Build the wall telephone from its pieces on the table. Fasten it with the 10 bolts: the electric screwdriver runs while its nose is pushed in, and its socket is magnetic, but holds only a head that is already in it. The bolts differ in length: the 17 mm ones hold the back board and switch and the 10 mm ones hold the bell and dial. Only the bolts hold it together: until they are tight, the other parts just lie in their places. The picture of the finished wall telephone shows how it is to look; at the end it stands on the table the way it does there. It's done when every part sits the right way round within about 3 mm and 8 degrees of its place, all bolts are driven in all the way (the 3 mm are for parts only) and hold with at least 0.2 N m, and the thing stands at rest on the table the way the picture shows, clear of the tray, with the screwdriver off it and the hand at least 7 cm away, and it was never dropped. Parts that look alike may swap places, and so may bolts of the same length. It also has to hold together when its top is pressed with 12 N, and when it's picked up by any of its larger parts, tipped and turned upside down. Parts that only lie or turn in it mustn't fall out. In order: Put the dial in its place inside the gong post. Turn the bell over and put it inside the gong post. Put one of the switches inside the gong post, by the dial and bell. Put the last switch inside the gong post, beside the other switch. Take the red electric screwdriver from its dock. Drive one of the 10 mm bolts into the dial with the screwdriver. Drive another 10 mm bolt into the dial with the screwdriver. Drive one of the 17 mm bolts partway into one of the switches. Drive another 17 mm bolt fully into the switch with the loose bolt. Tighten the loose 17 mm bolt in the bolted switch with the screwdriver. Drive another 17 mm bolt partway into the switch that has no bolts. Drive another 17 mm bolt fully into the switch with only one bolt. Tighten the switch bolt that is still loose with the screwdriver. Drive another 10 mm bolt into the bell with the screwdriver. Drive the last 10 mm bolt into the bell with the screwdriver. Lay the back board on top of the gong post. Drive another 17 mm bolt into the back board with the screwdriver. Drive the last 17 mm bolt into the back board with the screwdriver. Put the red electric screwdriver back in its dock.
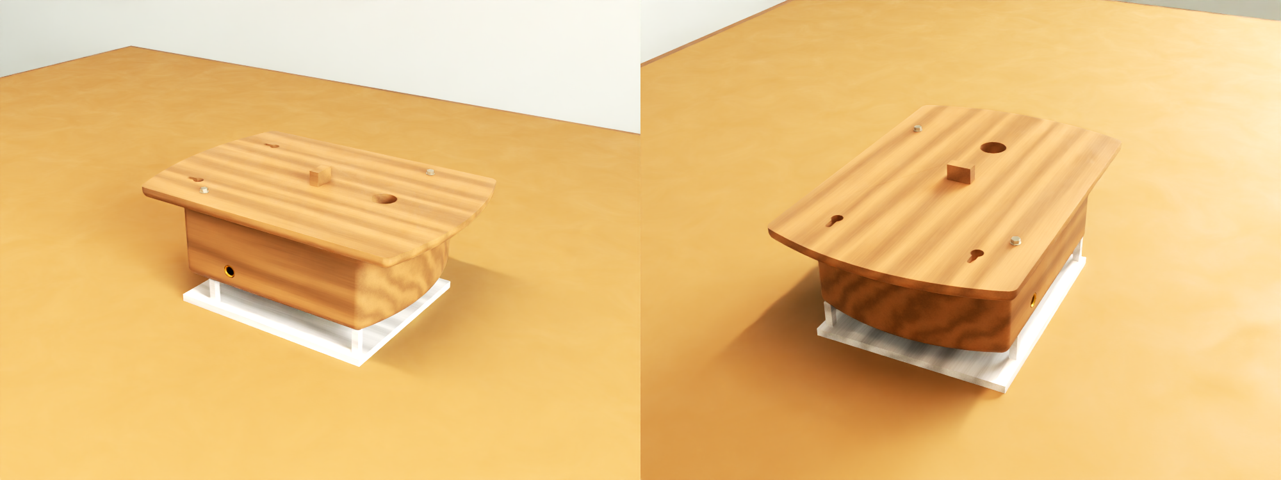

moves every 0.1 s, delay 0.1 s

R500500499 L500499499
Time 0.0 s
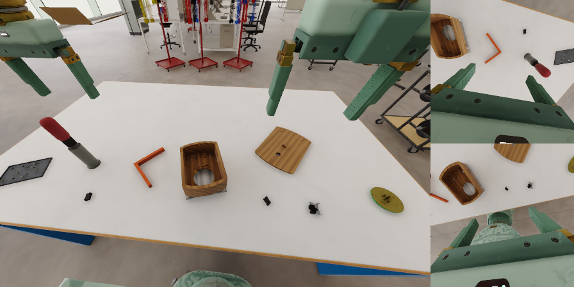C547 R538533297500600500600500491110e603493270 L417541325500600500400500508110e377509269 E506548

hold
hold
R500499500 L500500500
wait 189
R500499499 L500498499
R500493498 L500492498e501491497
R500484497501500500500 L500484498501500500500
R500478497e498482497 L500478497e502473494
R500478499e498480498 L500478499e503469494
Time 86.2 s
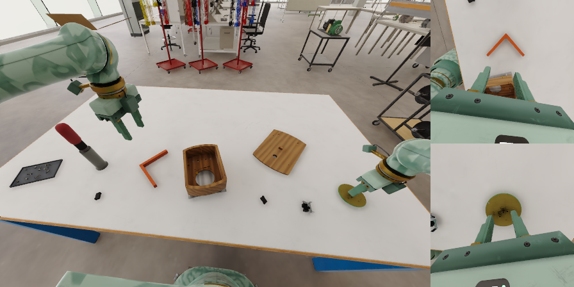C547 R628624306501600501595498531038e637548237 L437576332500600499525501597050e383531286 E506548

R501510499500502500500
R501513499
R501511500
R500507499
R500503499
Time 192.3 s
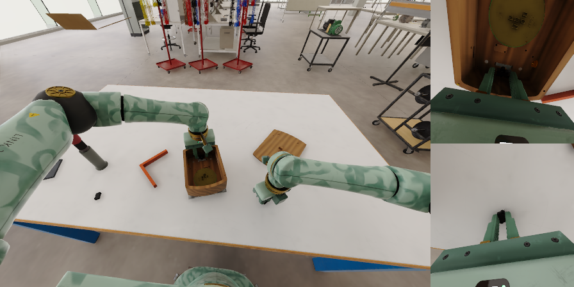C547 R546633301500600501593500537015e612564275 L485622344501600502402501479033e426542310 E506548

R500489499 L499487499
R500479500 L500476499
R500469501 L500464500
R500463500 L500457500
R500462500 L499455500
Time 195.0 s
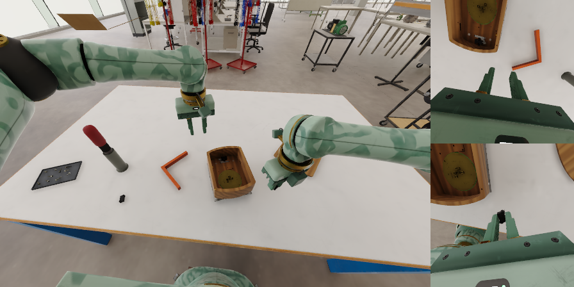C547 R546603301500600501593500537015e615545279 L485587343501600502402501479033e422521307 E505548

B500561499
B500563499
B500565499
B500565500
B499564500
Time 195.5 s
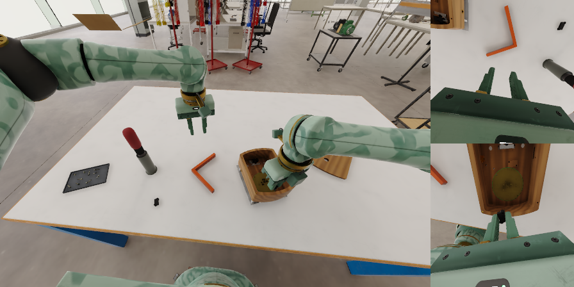C547 R546603301500600501593500537015e611545279 L484587343501600502402501479033e419521308 E505548

B499563500
B500562499
B500559499
B500555500
B500551500
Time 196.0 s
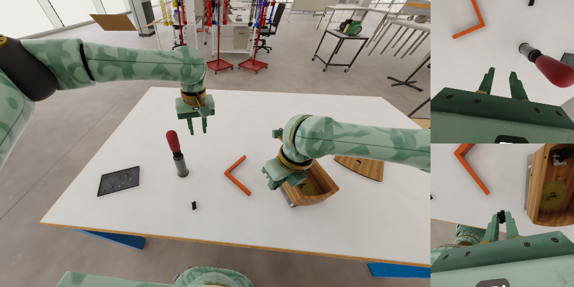C547 R546603301500600501593500537015e615545279 L485587343501600502402501479033e423521307 E506548

B500546500
B500540500
B500534499
R501500499 B499528499
B499520500
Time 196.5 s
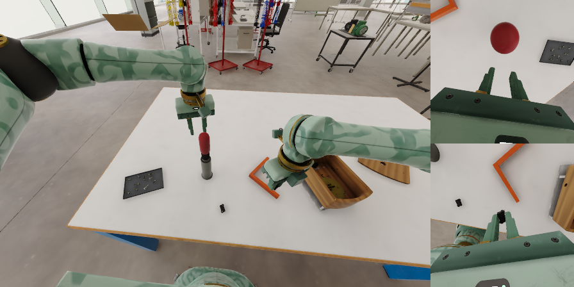C547 R546603301500600501593500537015e614545279 L485587343501600502402501479033e421521307 E506548

B500513500
B500506500
L501500500
hold
hold
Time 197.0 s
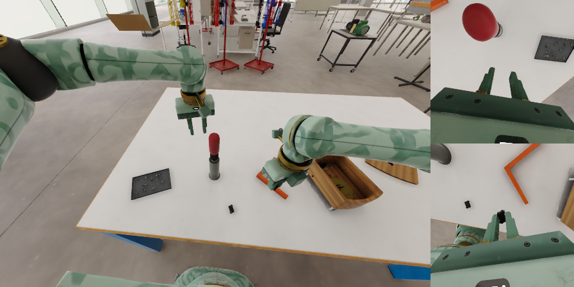C547 R546603301500600501593500537015e615545279 L485587343501600502402501479033e422521307 E506548

hold
hold
hold
hold
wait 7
R505500501500497500500
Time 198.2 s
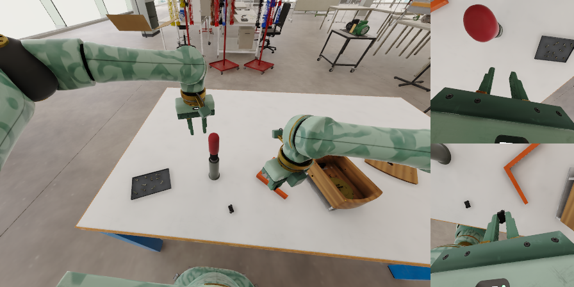C547 R546603301500600501593500537015e615545279 L484587344501600502402501479033e422521307 E506548

R514500504500491500500
R525501507500484500500
R535501511500477500500
R541501513500473500500
R544501514500471500500
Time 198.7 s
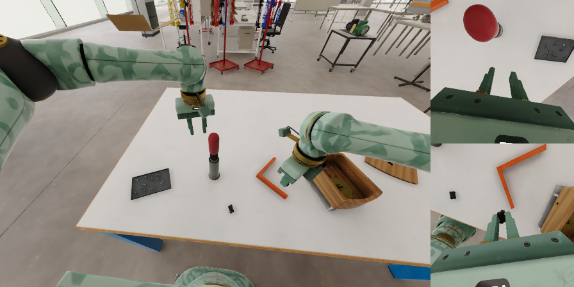C547 R561603306499600500575500566015e623547269 L484587344501600502402501479033e422521307 E506548

R545502514500471499500
R546502513501471499500
R546502513501470500500
R546502513500470500500
R543503512500472499500
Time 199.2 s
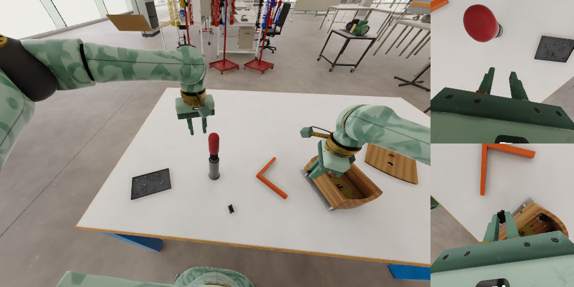C547 R583605314499600500533500594015e630548258 L484587344501600502402501479033e422521308 E506548

R538502511501475499500
R532501510501479500500
R524501508500484500500
R516500505500489499500
R509500503501493499500
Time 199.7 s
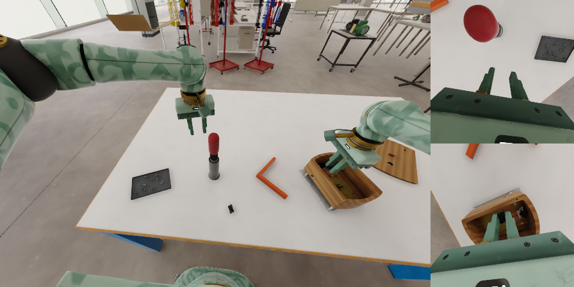C547 R602606319499600500493500600015e632549253 L484587344501600502402501479033e422521307 E506548

R505500501
R502499500500499500500
hold
hold
R499500499
hold
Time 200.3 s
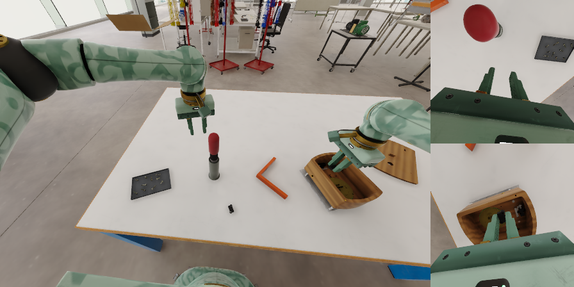C547 R603606320499600500489500599015e632549253 L484587344501600502402501479033e422521307 E506548

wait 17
R500500500
R500510499
R499521499
R499528499
R499531500
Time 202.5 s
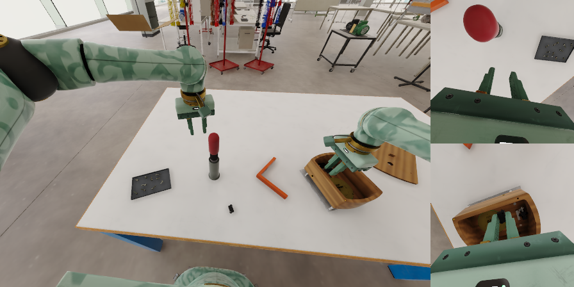C547 R603614320499600500489500599015e631553253 L484587344501600502402501479033e422521307 E506548

R498525499
R498516499
R499509499501500499500
hold
R499500500
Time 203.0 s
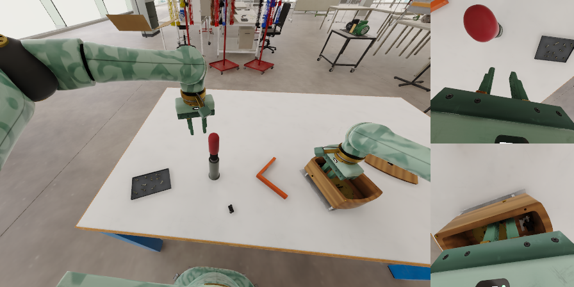C547 R602623320500600500489500599015e630556253 L484587344501600502402501479033e422521307 E506548

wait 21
R500500499
R500501499
R500502499500500501500
hold
R500501499
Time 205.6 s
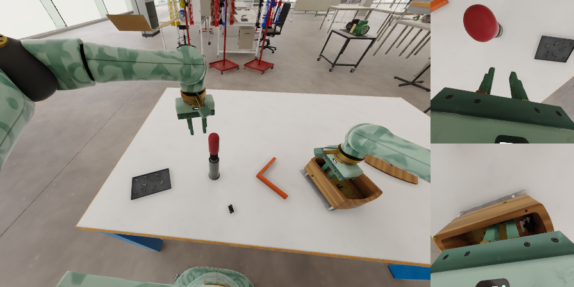C547 R602623320499600500489499599015e630556253 L484587344501600502402501479033e422521308 E506548

R499501499
R499501500
R500501500
hold
R500500499
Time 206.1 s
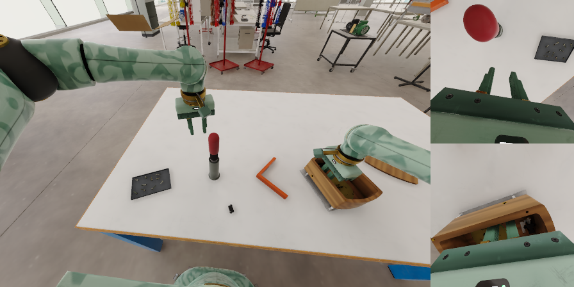C547 R602624319499600501489499599015e630557253 L484587344501600502402501479033e422521308 E506548

R500501500
hold
R500499499
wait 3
R500500500
hold
hold
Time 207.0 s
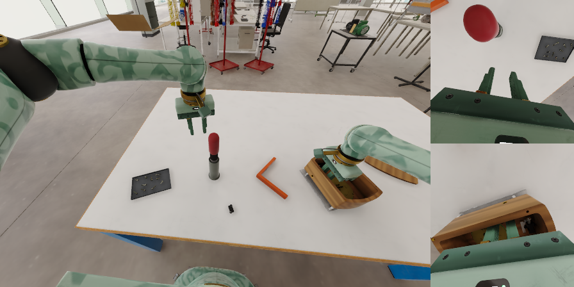C547 R602624319499600500489499599015e630557253 L484587344501600502402501479033e422521308 E506548

hold
hold
hold
R500500501
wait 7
R499500499
hold
hold
R500500499
hold
hold
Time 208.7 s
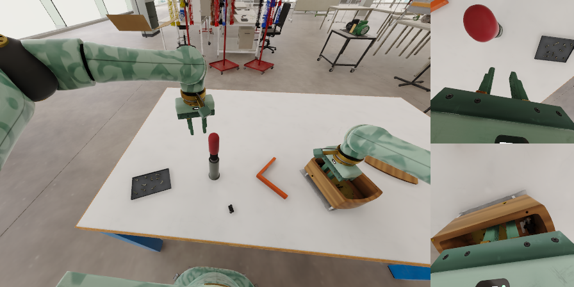C547 R602624320499600501489499599015e630557253 L484587344501600502402501479033e422521307 E506548

hold
hold
R500500499500500500509
hold
hold
R500499500
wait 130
L500490499
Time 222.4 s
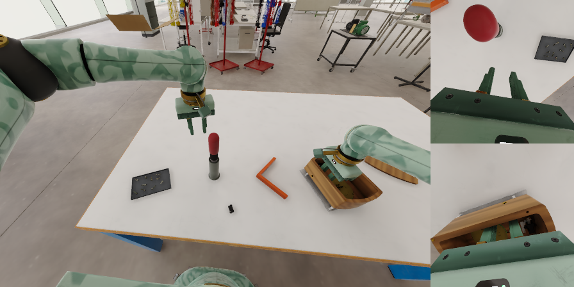C547 R602624319499600500489499599024e630557253 L484587344501600502402501479033e422521308 E506548

L500479499
L500466499
L500457500
L502456497500503500500
L506460492500507500517
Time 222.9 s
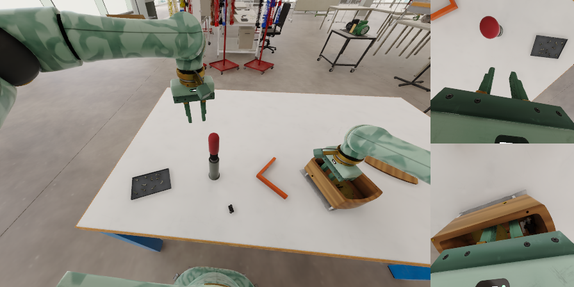C547 R602624319499600500489499599024e630557253 L485571343501600502402501480033e423513305 E506548

L510468485500513501500
L514476479500519501500
L519485472499525500500
L523493467499530501500
L526498463500532501500
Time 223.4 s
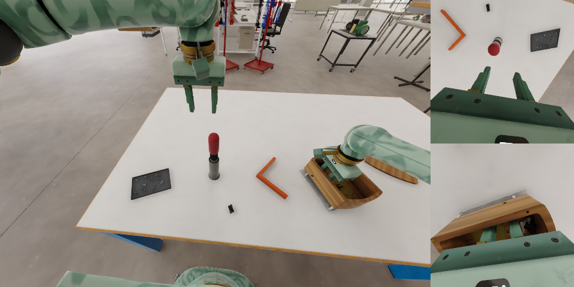C547 R602624319499600500489499599024e630557253 L494557331501600501402500521050e427505303 E506548

L527499461500534500500
L526499460499535500500
L526500461499535500500
L526501462499534500500
L526503463499533500500
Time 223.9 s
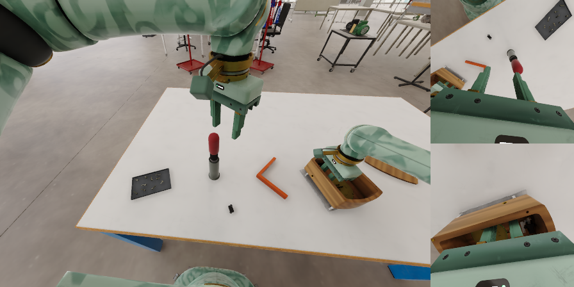C547 R602624319499600500489499599024e630557253 L509557310501600501436500577050e437507305 E506548

L523507467500529500500e524513505
L519513472500524500500
L515521478499519500500
L512527483499515500500
L507536489500510500500
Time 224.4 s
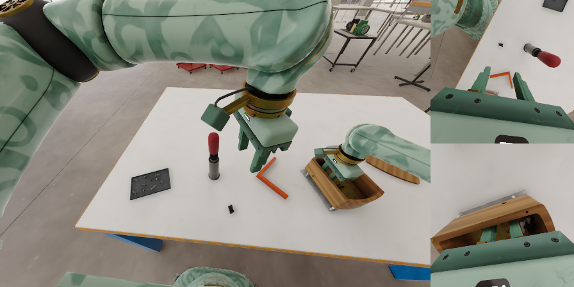C547 R602623319499600501489499599024e630556253 L519566295500600500475500597050e448515308 E506548

L503543495500505500500e505536507
L501547498
L500549499
L500550500
L500549500
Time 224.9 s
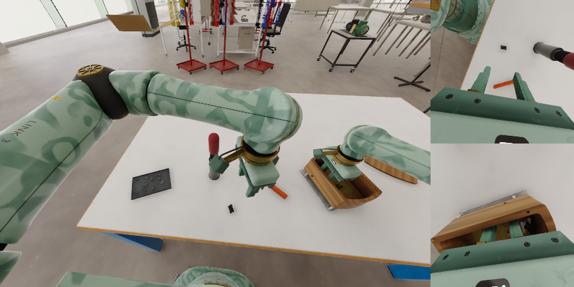C547 R602625320499600500489500599024e630557253 L521590295500600499479500598050e450532311 E506548

L499544500e498538499
L499539499
L500531500
L500523500
L500514499
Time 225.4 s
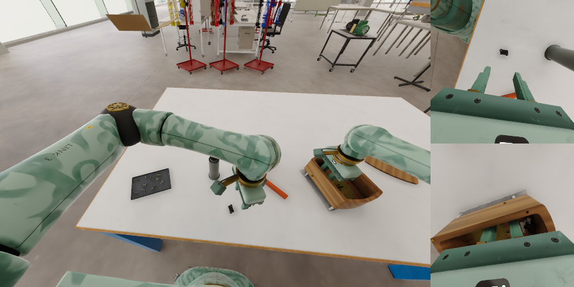C547 R602624319499600501489499599024e630557253 L521612295500600499479501598050e450550310 E506548

L499507499
hold
hold
hold
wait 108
R500497500 L500497500
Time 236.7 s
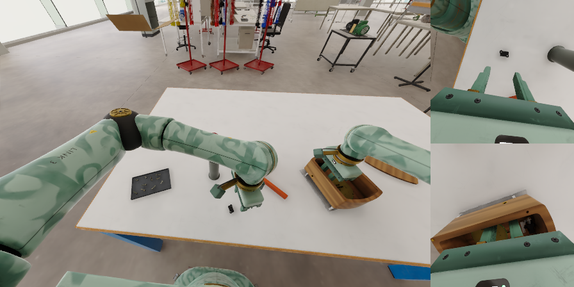C547 R602624319499600500489499599024e630557253 L520615295500600500479500598050e450553309 E506548

R500487500 L500488500
R499476499 L500476499
R500470499 L500464499
R500468499499500500503 L499457500e499470503
R497469499499501500500 L495458502500500500500
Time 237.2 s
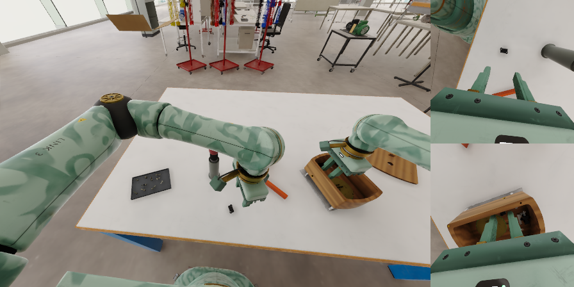C547 R602614320499600501489499599024e631553253 L520602295500600500479500598050e450545310 E506548

R491475498500504500500 L490463505
R477488493500512500500 L483470508
R464501488500520500500 L475478511
R456507486499524499500 L467487515
R452509486499525500500 L461493517e459501498
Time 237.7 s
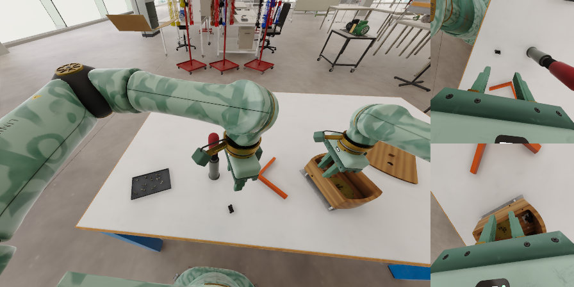C547 R590607316500600501512499599027e631550254 L511586299501600500479500598050e442532311 E506548

R452510487500525500500 L457498519
R452510486500526500500 L455500520
R451510486500526500500 L456500521
R451510486500526501500 L456500521
R451510486500526501500 L456500520e459508486
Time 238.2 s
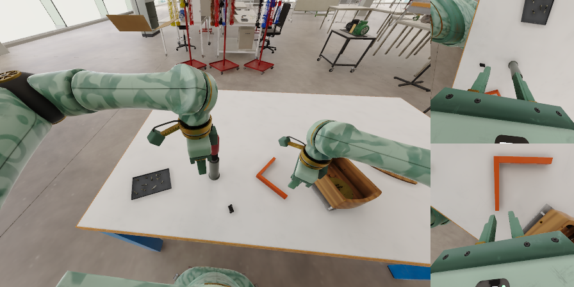C547 R561614307500600500561499579027e622554268 L485585311501600500479500598050e413534306 E506548

R452509485500526500500 L456500520
R452509486499526500500 L455500521
R452509486500526501500 L455500520
R451509485500526501500 L455500520
R452509486500524501500 L458501520
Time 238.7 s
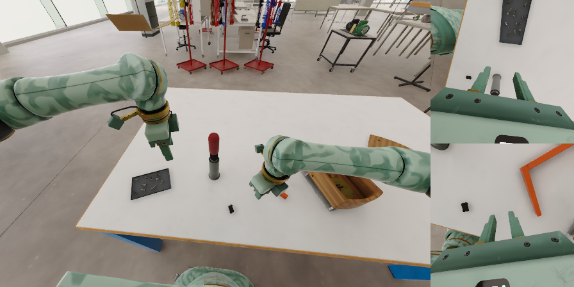C547 R537618300500600500589500545027e609557281 L463585321501600499479501598050e396537298 E506548

R457512487500518500500 L466507516
R463515488500512500500 L477513511
R472514491 L489516505
R481511494 L497517501
R489507496500500501500 L500512500
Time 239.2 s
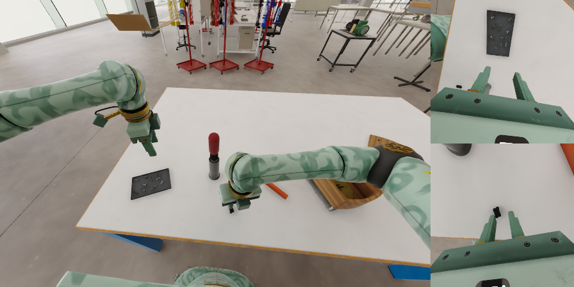C547 R517625294501600500598499522027e589561292 L449591327500600499479501598050e387541290 E506548

R494503498 L500506500
hold
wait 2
R500500499
hold
hold
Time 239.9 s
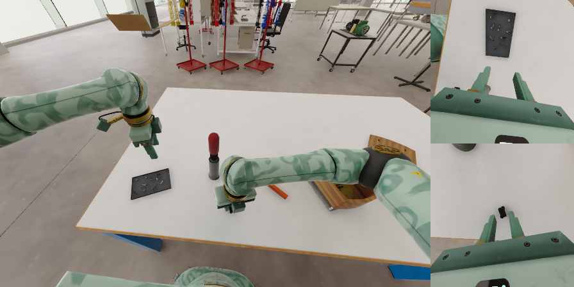C547 R515627293500600500598500522027e586563292 L449593327500600500479500598050e387543290 E506548

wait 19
R500505500
R500511500500501500500
R500513500
R500511500e500511495
R500507500
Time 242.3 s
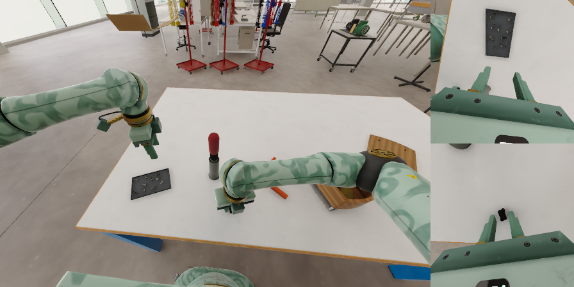C547 R514631293500600500598500521027e586566291 L449593327500600500479500598050e387543290 E506548

R500503500
R500501500
hold
R500500499
R500500499500500500497
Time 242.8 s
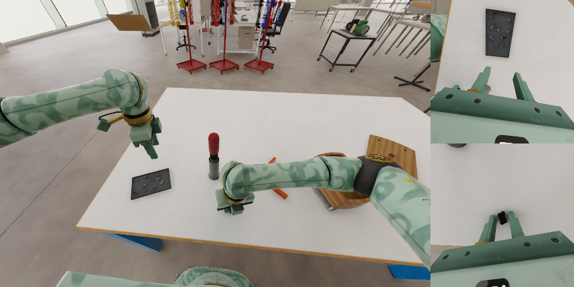C547 R514633293500600500598500521027e586568290 L449593327500600500479500598050e387543290 E506548

hold
R500499500500500500497
hold
R500500499500500500497
R500500499
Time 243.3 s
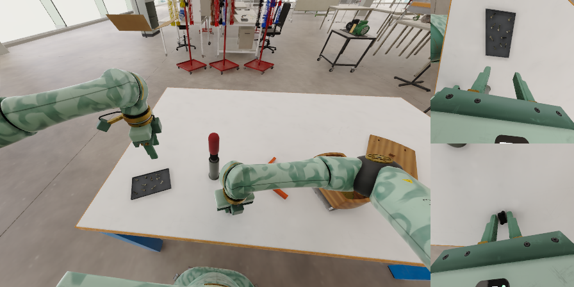C547 R514633293500600500598500521018e586568290 L449593327500600500479500598050e387543290 E506548

R500500500500500500497
R500499500
R500499499501500500497
hold
hold
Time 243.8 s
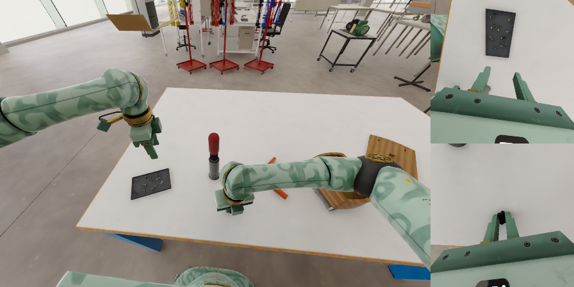C547 R514633293500600500598500521015e586568290 L449593327500600500479500598050e387543290 E506548

R500500500
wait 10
R500498500
R500488500
R500476500
R501464500
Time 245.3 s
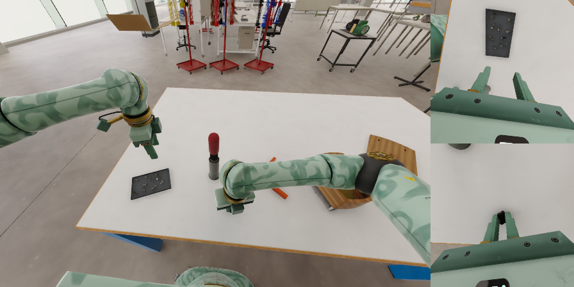C547 R514629293500600500598500521015e586567291 L449593327500600500479500598050e387543290 E506548

R502457500499501500500
R508459501499504500500
R516466503500507500500
R528478507500513499500e526482492
R538489511499518499500
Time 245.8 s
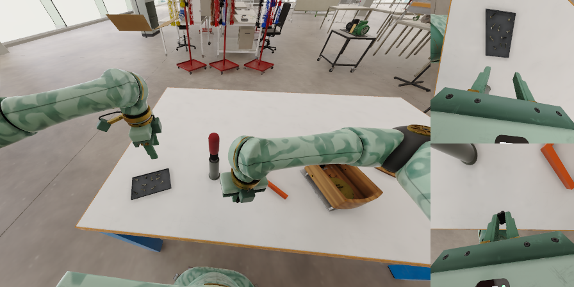C547 R522609295500600501600500509015e594549293 L449593327500600500479500598050e387543290 E506548

R545495513499521500500
R548498514500522500500
R548499514500523499500
R548499513500523499500
R548499513500522499500
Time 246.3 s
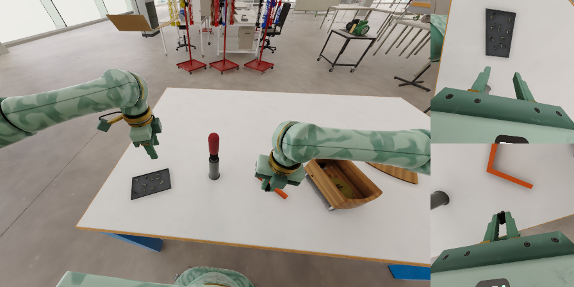C547 R547608303500600500595500467015e615545279 L449593327500600500479500598050e387543290 E506548

R547499513500522500500
R547499513500523500500
R548499513500523499500
R548499513500522499500
R548498513500522499500
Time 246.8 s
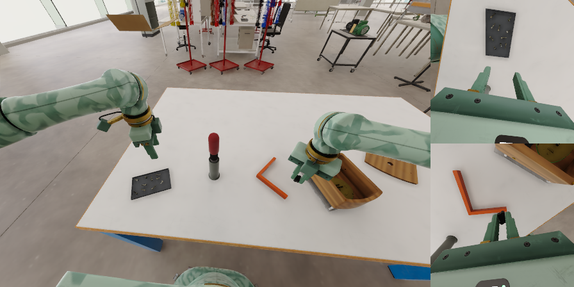C547 R571607310500600499575500434015e626543266 L449593327500600500479500598050e387543290 E506548

R548498514500523499500
R548499514501523499500
R548499513501522499500
R548499513500522500500
R544499513500520500500
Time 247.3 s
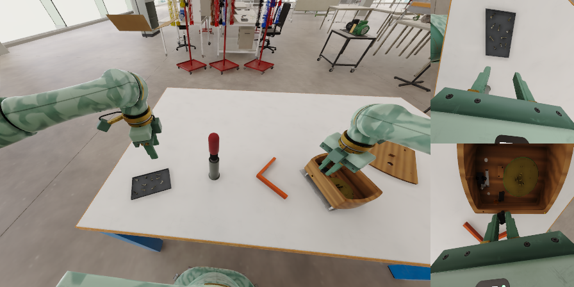C547 R601607319500600499536499407015e632542255 L449593327500600500479500598050e387543290 E506548

R538499511501518499500
R529498508501514499500
R520498506500510499500 L500500499
R513499504500506499500
R507500503500503499500
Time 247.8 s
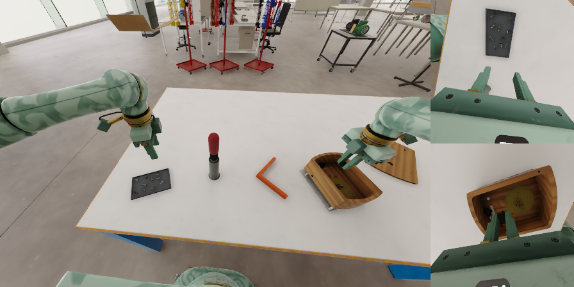C547 R615606323500600499513499401015e632541254 L449594327500600500479500598050e387543290 E506548

hold
R500499500
R500499499501500500500
hold
hold
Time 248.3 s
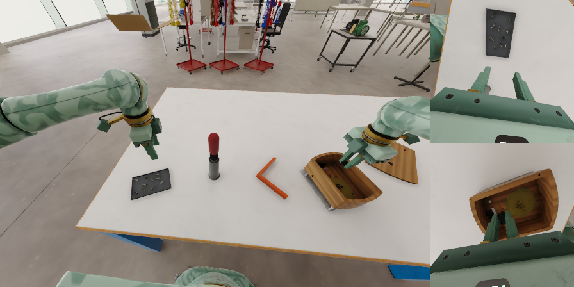C547 R616606323501600500511500401015e632542254 L449594327500600500479500598050e387543290 E506548

hold
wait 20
R500506500
R500517499
R499525499
R499528499
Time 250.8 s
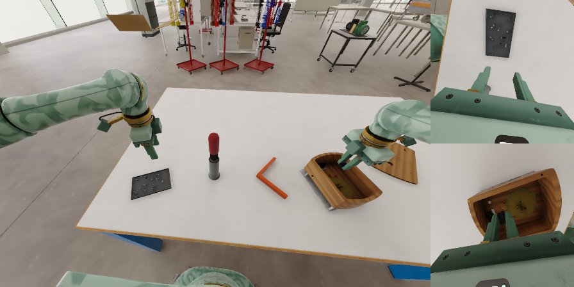C547 R616610323501600500511500401015e632543254 L449594327500600500479500598050e387543290 E506548

R500525498
R501518498
R500510498
R500505499
hold
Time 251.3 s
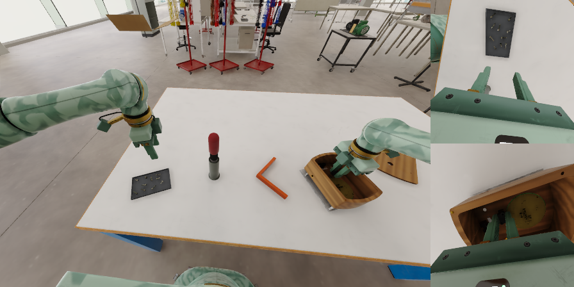C547 R616622323501600500511500401015e631547255 L449594327500600500479500598050e387543290 E506548

hold
hold
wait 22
R499501499
R500502499500501501500
R500502499
